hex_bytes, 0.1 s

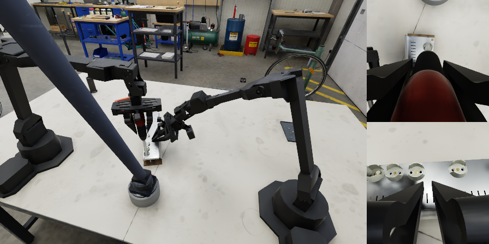R -114 519 565, -70 71 -9, -14 0 99, 9. L -139 404 488, 3 100 -1, -99 2 -13, 34. Camera 571, 0 60 80, 100 -1 0

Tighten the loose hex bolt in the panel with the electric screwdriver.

800800800800800800DB7800800800800800800A4A
